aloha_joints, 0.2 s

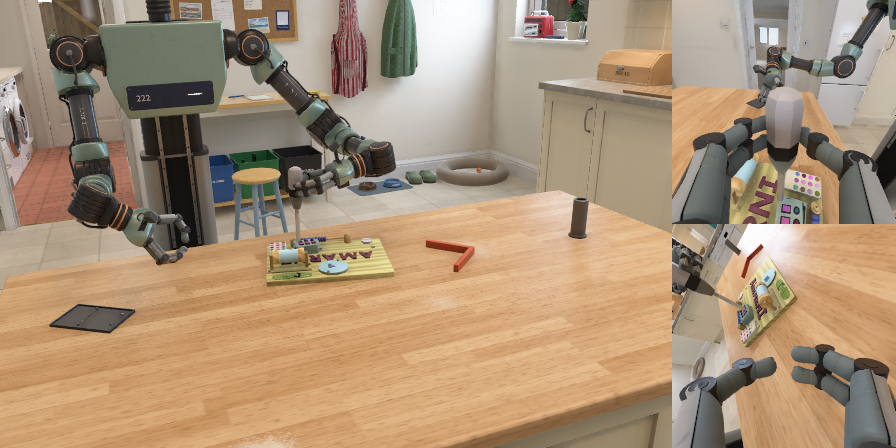R joints 16 -2 84 53 -96 57, 501 -29 107, -1 82 -57, 65 -43 -63, 14, tips 0 -16 129, 12 15 131, -12 15 131. L joints 6 39 81 118 -94 -2, 443 261 202, 2 -98 -19, -100 -2 0, 27, tips 0 22 144, 12 -23 146, -12 -22 146. Torso joints 731. Base. Camera 1845 -94 617, -89 29 -34, 32 95 -4
[0.103, 0.686, 1.417, 2.056, -1.645, -0.036, 0.22, 0.000, 0.022, 0.144, 0.012, -0.023, 0.146, -0.012, -0.022, 0.146, 0.272, -0.041, 1.463, 0.929, -1.673, 0.996, 0.11, 0.000, -0.016, 0.129, 0.012, 0.015, 0.131, -0.012, 0.015, 0.131, 0.731, 0.000, 0.000, 0.000]

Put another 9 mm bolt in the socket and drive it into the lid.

[0.104, 0.683, 1.413, 2.053, -1.648, -0.039, 0.10, 0.000, -0.009, 0.129, 0.012, 0.002, 0.137, -0.012, 0.003, 0.136, 0.272, -0.041, 1.463, 0.930, -1.673, 0.995, 0.11, 0.000, -0.016, 0.129, 0.012, 0.015, 0.131, -0.012, 0.015, 0.131, 0.731, 0.000, 0.000, 0.000]
